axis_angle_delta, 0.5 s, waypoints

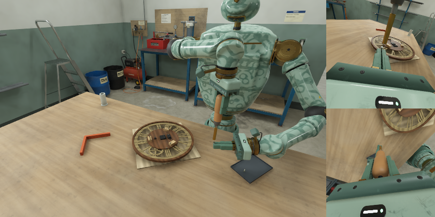R 527 59 276, -1 0 -100, -71 -70 1, 34. L 526 70 101, 35 -93 -10, -94 -35 0, 2. Base. Camera 1099 160 578, -75 -45 -49, -51 86 -1

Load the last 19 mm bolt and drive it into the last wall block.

right position: 0.0 0.0 -0.2; rotation: 0.47 -0.88 0.03 0.1; gripper: 2.4
left position: 0.1 -0.4 -0.1; rotation: -0.43 -0.75 0.50 0.3; gripper: 0.0
